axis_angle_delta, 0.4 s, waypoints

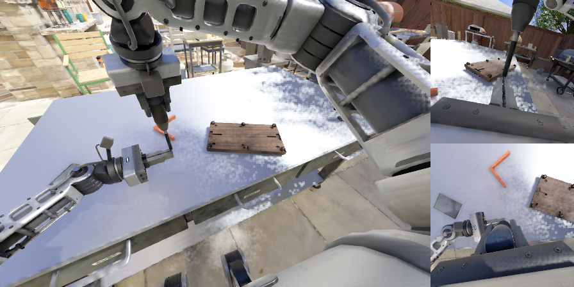R 443 15 260, 32 6 -95, 19 -98 1, 34. L 438 24 105, 17 -98 -6, -98 -17 1, 3. Base. Head -18 45. Camera 118 -25 441, 67 -21 -71, -30 -95 0

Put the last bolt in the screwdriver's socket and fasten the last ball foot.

right position: -0.2 0.1 -0.8; rotation: 0.44 0.88 0.16 0.3; gripper: 2.4
left position: 0.0 -0.1 0.2; rotation: -0.89 -0.46 0.00 0.7; gripper: 0.4
base: 0.0 0.0 0.0
